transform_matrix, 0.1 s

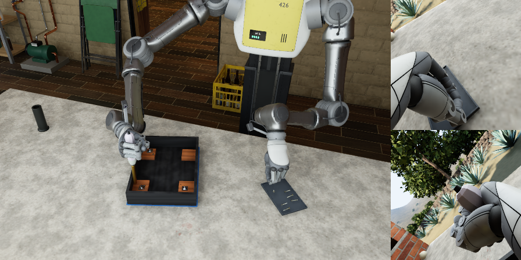R 739 -258 203, 11 99 2, 99 -12 4, 0, tips 23 66 114, 22 44 69, 6 44 69, -10 40 64. L 582 113 33, 3 -5 -100, -90 -43 -1, 0, tips 19 -45 122, 20 -57 123, 7 -48 70, -11 -46 63. Base. Camera 1455 126 863, -77 -25 -59, -32 95 0
right matrix: -0.037 0.993 0.115 0.739 -0.013 -0.115 0.993 -0.258 0.999 0.035 0.017 0.203; gripper: 0.000; thumb: 0.023 0.066 0.114; index: 0.022 0.044 0.069; middle: 0.006 0.044 0.069; ring: -0.010 0.040 0.064
left matrix: 0.432 -0.901 0.030 0.582 -0.900 -0.433 -0.046 0.113 0.054 -0.007 -0.998 0.033; gripper: 0.000; thumb: 0.019 -0.045 0.122; index: 0.020 -0.057 0.123; middle: 0.007 -0.048 0.070; ring: -0.011 -0.046 0.063
base: 0.000 0.000 0.000

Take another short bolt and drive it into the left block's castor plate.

right matrix: -0.034 0.993 0.115 0.739 -0.032 -0.117 0.993 -0.259 0.999 0.030 0.036 0.198; thumb: 0.024 0.069 0.112; index: 0.023 0.051 0.063; middle: 0.006 0.049 0.065; ring: -0.011 0.047 0.057
left matrix: 0.432 -0.902 0.030 0.582 -0.900 -0.433 -0.046 0.113 0.054 -0.007 -0.999 0.032; gripper: 0.001; thumb: 0.019 -0.048 0.121; index: 0.020 -0.054 0.121
